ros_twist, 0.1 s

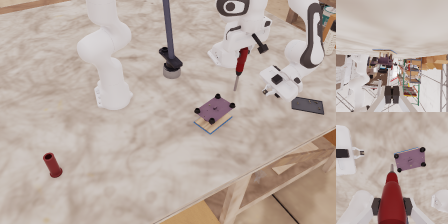R 403 101 1090, 0 -1 -100, 0 -100 1, 37. L 455 250 859, -6 -90 -44, 100 -3 -7, 3. Camera 1108 -634 1705, -63 34 -70, 48 88 0

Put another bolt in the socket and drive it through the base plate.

right_twist: {linear: {x: 0.058, y: 0.203, z: 0.054}, angular: {x: 0.00, y: 0.00, z: 0.00}}
right_gripper: {position: 0.027}
left_twist: {linear: {x: -0.060, y: -0.101, z: 0.029}, angular: {x: -0.59, y: -0.15, z: -0.08}}
left_gripper: {position: 0.000}
